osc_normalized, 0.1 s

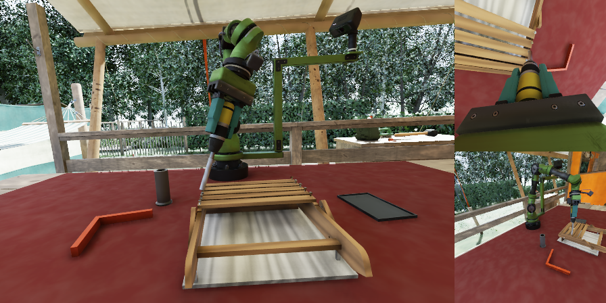R 400 3 216, 20 -32 -93, 51 -77 38, 34. Camera 864 39 243, -99 -4 -16, -4 100 -5

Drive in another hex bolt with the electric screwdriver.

[0.048, -0.052, 0.024, 0.084, 0.066, 0.000, 0.49]
